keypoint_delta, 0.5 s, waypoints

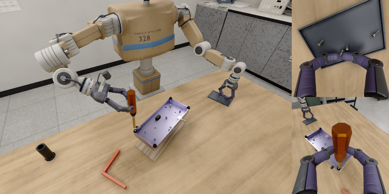R -63 391 390, 86 50 -1, -1 -1 -100, 22, tips 0 -19 145, 0 19 146. L 553 715 767, -6 100 -4, -50 0 87, 3, tips 0 10 130, 0 -10 131. Base. Camera 717, -1 68 74, 100 2 0

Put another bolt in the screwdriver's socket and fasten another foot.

R500499500500500485500501515t500526487i500461478 L500501500502500496497500504t500497501i500504500
